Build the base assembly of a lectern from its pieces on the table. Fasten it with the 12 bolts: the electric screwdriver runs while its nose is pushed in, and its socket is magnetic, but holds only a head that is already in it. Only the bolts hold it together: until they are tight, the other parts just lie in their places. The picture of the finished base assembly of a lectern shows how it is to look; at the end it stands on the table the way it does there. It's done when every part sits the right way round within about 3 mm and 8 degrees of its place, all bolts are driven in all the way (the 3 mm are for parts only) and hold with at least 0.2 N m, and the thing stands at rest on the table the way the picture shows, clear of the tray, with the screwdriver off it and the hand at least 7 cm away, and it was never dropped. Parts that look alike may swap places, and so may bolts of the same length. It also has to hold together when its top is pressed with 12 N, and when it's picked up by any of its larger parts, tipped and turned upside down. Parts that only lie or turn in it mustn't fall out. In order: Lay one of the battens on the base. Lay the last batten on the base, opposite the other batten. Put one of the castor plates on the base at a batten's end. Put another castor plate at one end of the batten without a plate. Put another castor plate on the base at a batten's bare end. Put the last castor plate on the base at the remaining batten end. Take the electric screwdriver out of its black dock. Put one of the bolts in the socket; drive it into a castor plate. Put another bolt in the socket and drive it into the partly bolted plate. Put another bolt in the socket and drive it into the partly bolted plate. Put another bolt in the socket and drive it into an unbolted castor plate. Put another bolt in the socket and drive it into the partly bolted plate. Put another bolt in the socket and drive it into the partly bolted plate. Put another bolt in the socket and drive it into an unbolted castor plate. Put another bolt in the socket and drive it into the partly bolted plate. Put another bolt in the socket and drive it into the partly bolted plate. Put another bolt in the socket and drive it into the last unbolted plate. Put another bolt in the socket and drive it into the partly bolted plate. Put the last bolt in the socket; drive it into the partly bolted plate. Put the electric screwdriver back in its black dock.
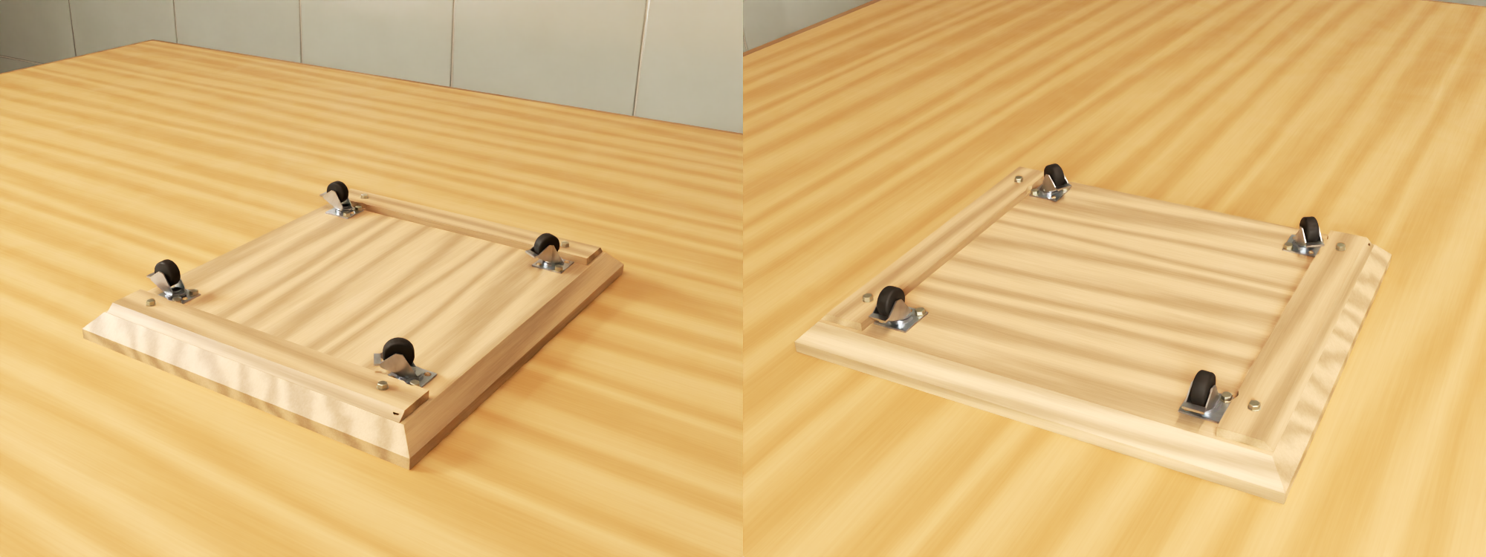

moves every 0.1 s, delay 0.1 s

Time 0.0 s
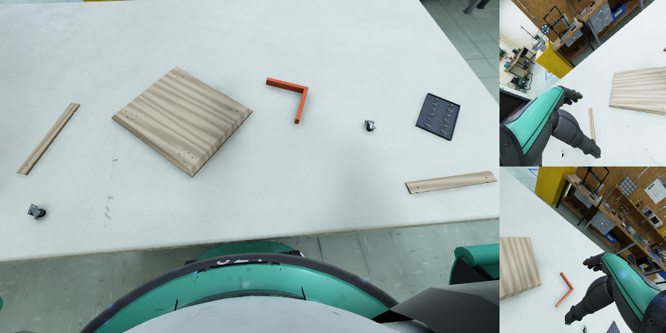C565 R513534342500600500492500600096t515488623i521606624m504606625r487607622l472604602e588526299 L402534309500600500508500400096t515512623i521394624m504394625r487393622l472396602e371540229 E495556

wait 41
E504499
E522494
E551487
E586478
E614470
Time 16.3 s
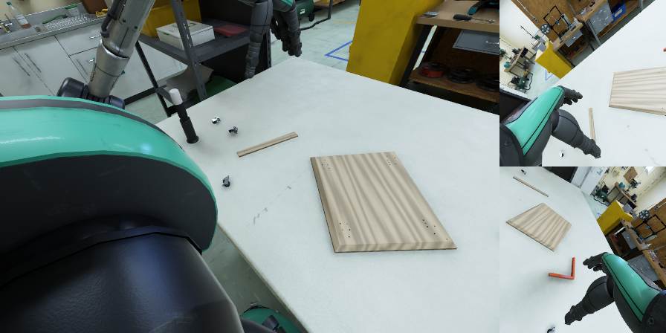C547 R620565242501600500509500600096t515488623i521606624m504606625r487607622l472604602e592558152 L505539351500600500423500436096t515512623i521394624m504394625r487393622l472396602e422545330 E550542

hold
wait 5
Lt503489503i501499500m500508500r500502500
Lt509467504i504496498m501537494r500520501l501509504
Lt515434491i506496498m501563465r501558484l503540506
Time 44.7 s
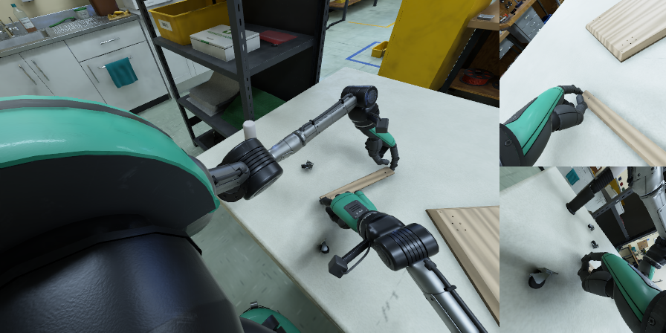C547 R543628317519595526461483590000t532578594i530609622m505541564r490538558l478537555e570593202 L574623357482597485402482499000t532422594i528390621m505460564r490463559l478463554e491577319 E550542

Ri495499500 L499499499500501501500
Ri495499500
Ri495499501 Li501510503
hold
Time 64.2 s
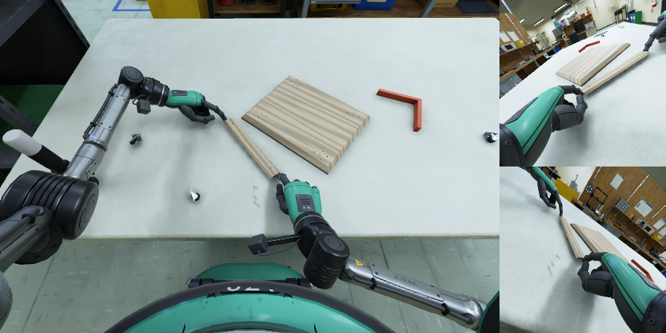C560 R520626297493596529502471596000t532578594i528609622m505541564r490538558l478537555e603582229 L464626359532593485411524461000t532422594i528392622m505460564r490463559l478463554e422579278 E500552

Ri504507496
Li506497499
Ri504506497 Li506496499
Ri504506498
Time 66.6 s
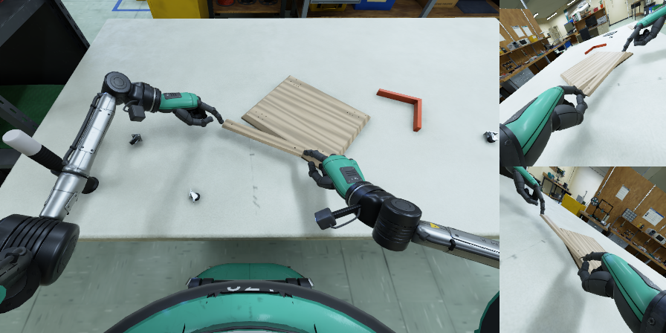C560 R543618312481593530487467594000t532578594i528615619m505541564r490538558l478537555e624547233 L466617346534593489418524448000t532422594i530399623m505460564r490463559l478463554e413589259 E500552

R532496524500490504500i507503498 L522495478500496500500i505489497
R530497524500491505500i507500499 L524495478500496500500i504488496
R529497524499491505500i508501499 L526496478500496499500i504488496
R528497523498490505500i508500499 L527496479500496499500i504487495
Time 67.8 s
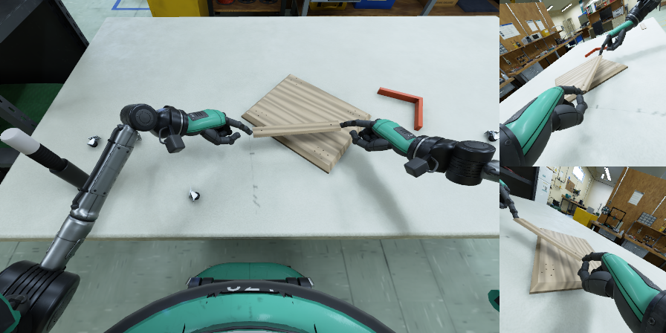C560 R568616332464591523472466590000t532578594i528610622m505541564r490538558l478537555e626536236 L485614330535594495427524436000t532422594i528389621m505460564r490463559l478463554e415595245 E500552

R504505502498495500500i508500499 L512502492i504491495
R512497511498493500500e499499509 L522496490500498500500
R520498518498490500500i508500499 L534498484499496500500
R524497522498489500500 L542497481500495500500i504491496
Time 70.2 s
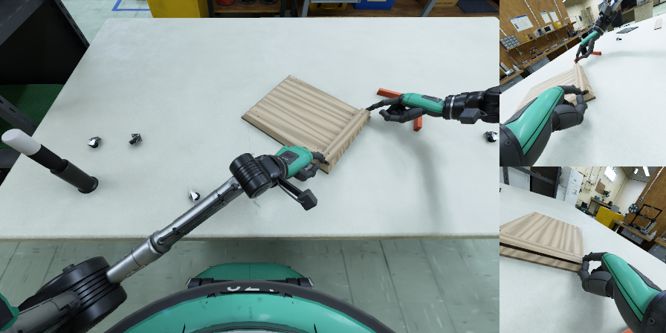C560 R599621356462593501446477581000t532578594i529609622m505541564r490538558l478537555e614547265 L533622311536593502442523422000t532422594i528390621m505460564r490463559l478462554e432599246 E500552

hold
Li502489495
Li502490495
Ri505497500 Li502490496
hold
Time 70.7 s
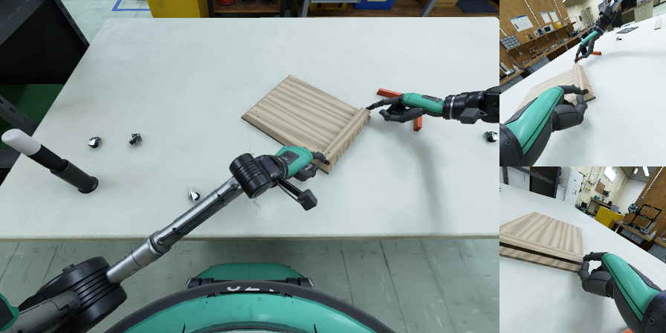C560 R599621356462593501446477581000t532578594i528611621m505541564r490538558l478537555e614547265 L533622311536593502442524422000t532422594i529389621m505460564r490463559l478462554e432599246 E500552

hold
Ri505497501 Li501491495
Ri505496501 Li501490495
Li501491495
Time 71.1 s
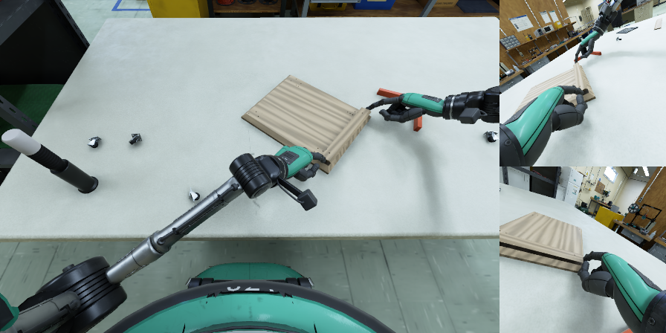C560 R599621356462593501446477581000t532578594i529610621m505541564r490538558l478537555e614547265 L533622311536593502442524422000t532422594i529389621m505460564r490463559l478462554e432599246 E500552

hold
Ri505496501 Li501491496
Li501491497
Li500492497
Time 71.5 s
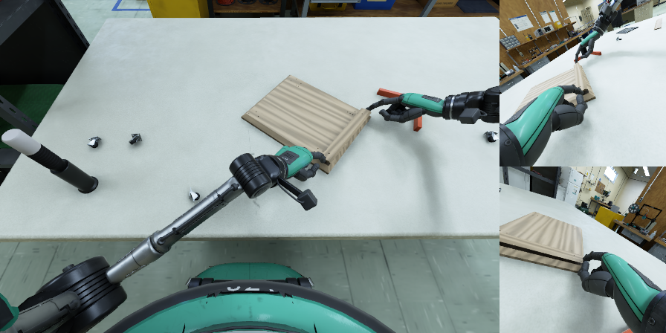C560 R599621356462593501446477581000t532578594i529609621m505541564r490538558l478537555e614547265 L533622311536593502442524422000t532422594i529390621m505460564r490463559l478462554e432599246 E500552

Ri505496501 Li501491496
Ri505498501
R497501498
R497501500i505498501 L501499501i501490495
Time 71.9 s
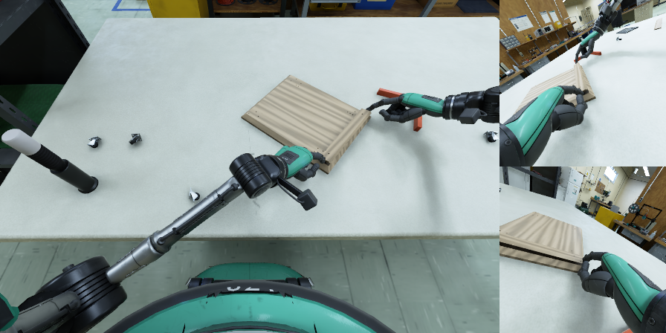C560 R599621356462593501446477581000t532578594i529609621m505541564r490538558l478537555e614547265 L533622311536593502442524422000t532422594i529391622m505460564r490463559l478462554e432599246 E500552

R497502501
Ri504498501 L501500500i501490496
R498503499500499500500 L501501500i501491497
R499503499 L501502501
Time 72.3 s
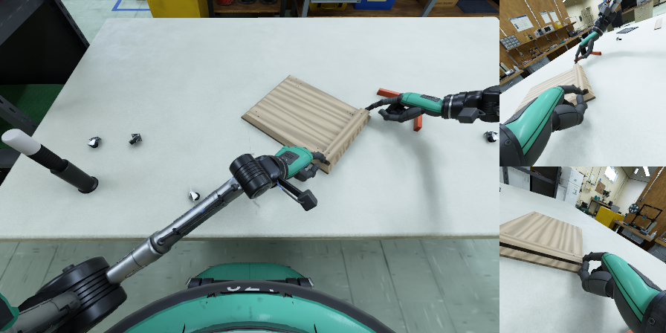C560 R599622356462593501446477581000t532578594i530609622m505541564r490538558l478537555e613548266 L533622311536593502442524422000t532422594i529388621m505460564r490463559l478462554e432599246 E500552

Ri504499500 L501502501i501491496
R498501498 Li501491495
Li501493496
Ri503499500
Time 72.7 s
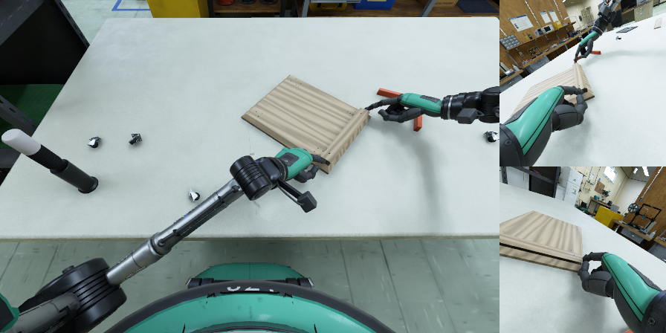C560 R599622357462592501446477581000t532578594i530611621m505541564r490538558l478537555e613548266 L534623311536593502442524422000t532422594i529387621m505460564r490463559l478462554e432600246 E500552

R498501498
Ri503498500
Li500494497
Ri503497501 Li500495497
hold
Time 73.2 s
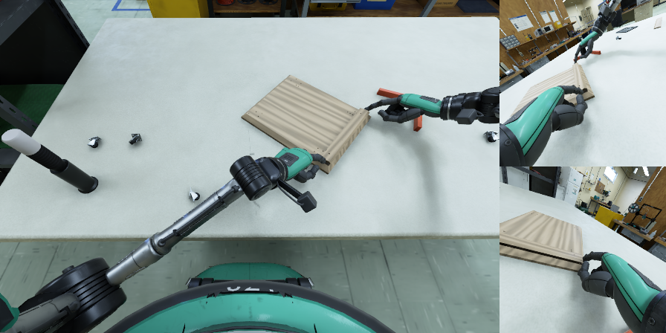C560 R599623356462592501446477581000t532578594i530610621m505541564r490538558l478537555e613548266 L534623311536593502442524422000t532422594i529387620m505460564r490463559l478462554e432600246 E500552

Ri502497501 Li501497498
hold
hold
Li501496498
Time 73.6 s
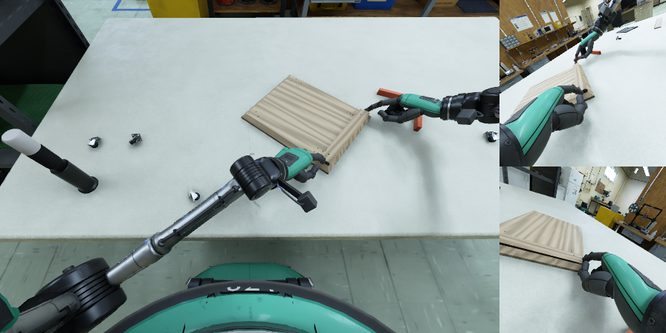C560 R599623356462593501446477581000t532578594i529608622m505541564r490538558l478537555e613548266 L534623311536593502442524422000t532422594i529389620m505460564r490463559l478462554e432600246 E500552

Ri502499500 Li500497499
hold
Ri502500500
Li500497499
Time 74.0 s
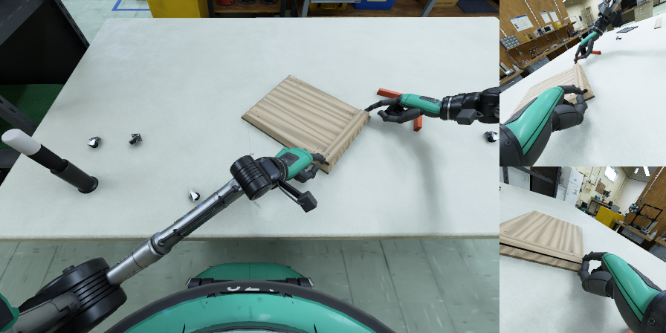C560 R599623356462593501445477581000t532578594i529609622m505541564r490538558l478537555e613548266 L534623311536593502442524422000t532422594i529390621m505460564r490463559l478462554e432600246 E500552

hold
Ri501500500
hold
Li501497499
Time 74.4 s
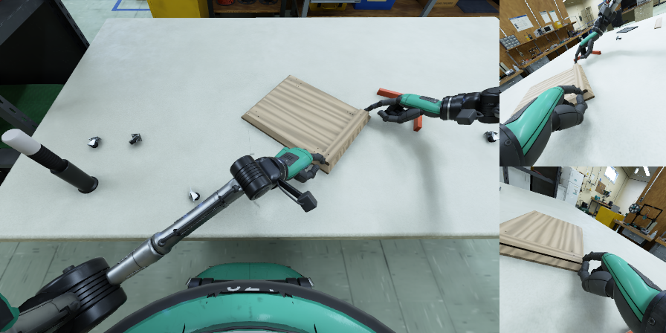C560 R599623356462593501445477580000t532578594i529610621m505541564r490538558l478537555e613548266 L534623311536593502442524422000t532422594i529390621m505460564r490463559l478462554e432600246 E500552

hold
hold
hold
R498501500500500500500
R499500500
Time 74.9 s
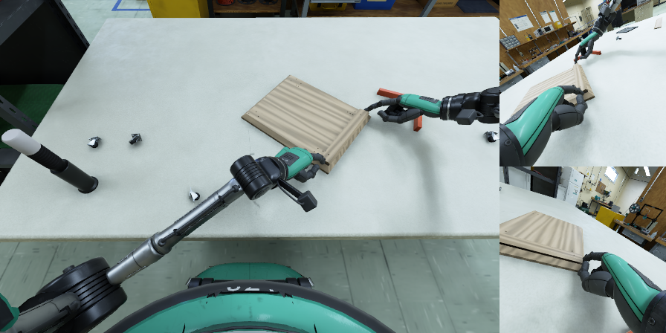C560 R598623356462592501446477581000t532578594i529610621m505541564r490538558l478537555e613548266 L534623311536593502442524422000t532422594i529390621m505460564r490463559l478462554e432600246 E500552

L500500499i500496499
R501499500500500500500
R501498501500501500500 L499500499
L499500499
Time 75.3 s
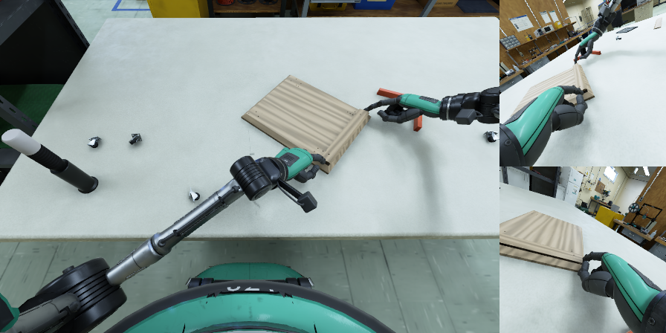C560 R598623357462592501446477581000t532578594i529610621m505541564r490538558l478537555e613548266 L533623311536593502442524422000t532422594i529388621m505460564r490463559l478462554e432600246 E500552

R501499501 L499500499
R501500501 L499500499i500498499
R501500501i499500500 L499500498i500501500
R502500501 L498500498i500503501
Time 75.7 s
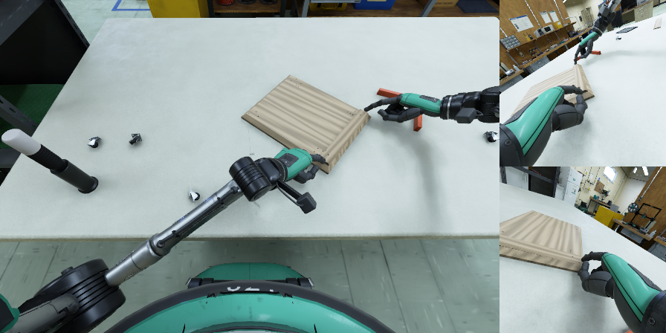C560 R599623357462592501446477581000t532578594i530610621m505541564r490538558l478537555e612549267 L533623310536593502442524422000t532422594i529387620m505460564r490463559l478462554e431600245 E500552

R502500502 L498500498
R501499503 L498500498
R502499503 L498499497
R503498502 L497497497
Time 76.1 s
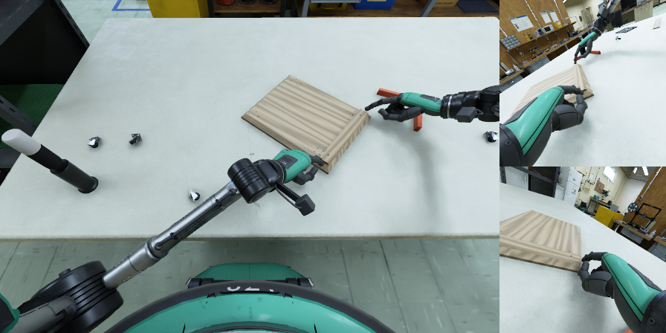C560 R600623358462592501446477581000t532578594i529610621m505541564r490538558l478537555e611549268 L532623309536593502442524422000t532422594i529390621m505460564r490463559l478462554e430600244 E500552

R503496502 L497495497
R501489502502499496500 L495489500501500503500
R499482502504498491500 L491480505503500508500
R499478502507498484500 L486473511507500515500
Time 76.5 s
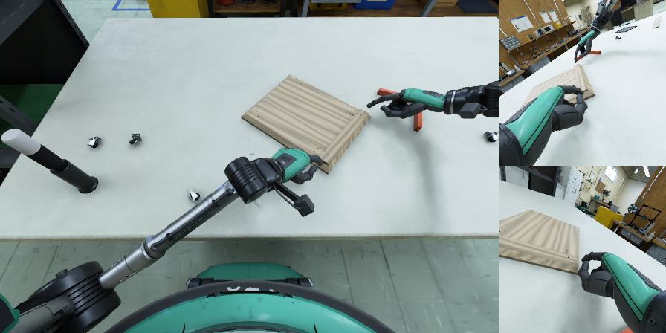C560 R600618359468595504444478580000t532578594i529610621m505541564r490538558l478537555e614546266 L530618310531595504441522423000t532422594i529390621m505460564r490463559l478462554e430599246 E500552

R499478502509497480500 L482472514509500520500
R499485501507497485500 L486480511507500515500
L494492505
R500499500
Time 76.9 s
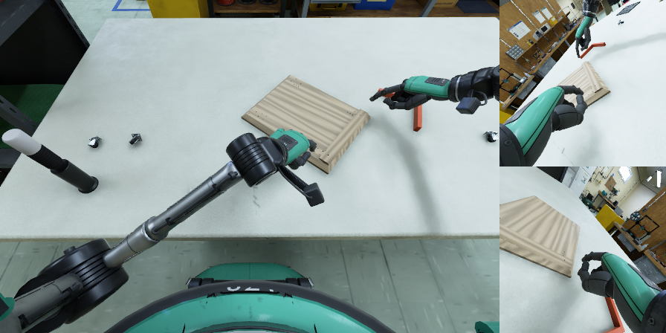C560 R601612360487598512437483576000t532578594i529610621m505541564r490538558l478537555e618539261 L524610314512598513437517425000t532422594i529390621m505460564r490463559l478462554e432597254 E500552

R500499500500500500500
L500499500
hold
hold
hold
